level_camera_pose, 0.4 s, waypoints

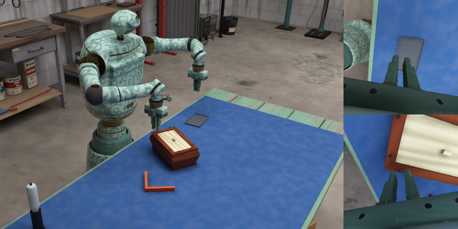R -58 945 1714, 0 100 0, 82 0 -57, 16. L 169 914 2135, -1 100 0, 83 0 -56, 11. Base. Camera 1087, 1 45 89, 100 -2 0
R485736678500600500582500443016 L542729784499600500583500444011 B500500500

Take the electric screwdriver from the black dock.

L542728783500600500583500444011 B500443500
